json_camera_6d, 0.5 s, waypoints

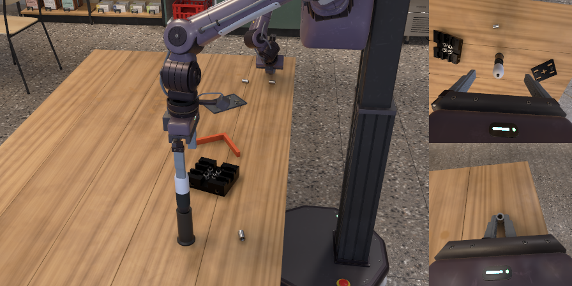R 240 -311 2120, 14 22 97, 99 6 -15, 15. L -64 34 1136, 3 84 54, -16 53 -83, 110. Base. Camera 896, -3 -84 -53
{"right": {"position": [0.240, -0.311, 2.120], "rotation": [0.096, -0.973, 0.211, 0.986, 0.064, -0.154], "gripper": 0.015}, "left": {"position": [-0.064, 0.034, 1.136], "rotation": [0.986, 0.067, -0.151, -0.164, 0.532, -0.830], "gripper": 0.110}, "base": [0.000, 0.000, 0.000]}

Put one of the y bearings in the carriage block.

{"right": {"position": [0.242, -0.317, 2.117], "rotation": [0.131, -0.870, 0.476, 0.985, 0.061, -0.158], "gripper": 0.000}, "left": {"position": [-0.064, 0.034, 1.136], "rotation": [0.986, 0.066, -0.152, -0.164, 0.535, -0.829], "gripper": 0.110}, "base": [0.000, 0.000, 0.000]}
